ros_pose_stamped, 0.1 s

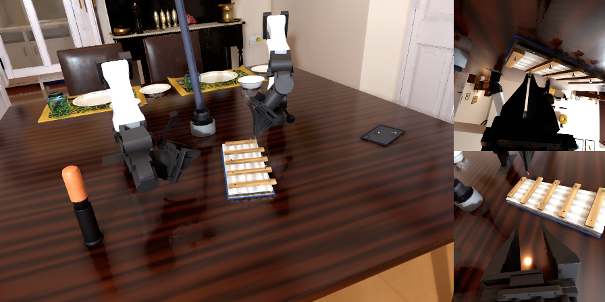R 326 -129 98, -31 81 -50, 94 34 -3, 45. L 250 121 65, -3 -72 -69, 100 -2 -2, 6. Camera 1188 -324 542, -84 29 -46, 36 93 -7
right_pose: {position: {x: 0.3262, y: -0.1287, z: 0.0984}, orientation: {x: -0.502, y: -0.705, z: -0.279, w: 0.417}}
right_gripper: {position: 0.0447}
left_pose: {position: {x: 0.2497, y: 0.1207, z: 0.0647}, orientation: {x: 0.653, y: 0.648, z: -0.287, w: 0.268}}
left_gripper: {position: 0.0059}

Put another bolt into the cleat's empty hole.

left_pose: {position: {x: 0.2286, y: 0.0866, z: 0.0673}, orientation: {x: 0.667, y: 0.599, z: -0.345, w: 0.276}}
left_gripper: {position: 0.0000}
